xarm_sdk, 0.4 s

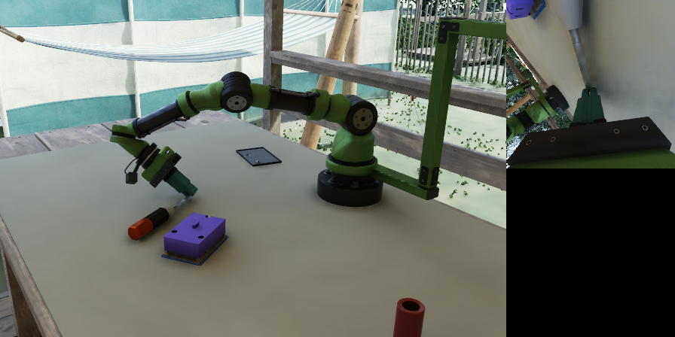R 369 -194 24, -56 52 -64, 32 -58 -75, 2. Camera 923 906 548, -53 -77 -35, -83 56 1
arm.set_servo_cartesian([368.9, -193.5, 23.8, -130.6, 8.9, 39.3])
arm.set_gripper_position(20)

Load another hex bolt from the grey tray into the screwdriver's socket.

arm.set_servo_cartesian([368.3, -190.3, 25.7, -143.2, 10.8, 37.2])
arm.set_gripper_position(82)
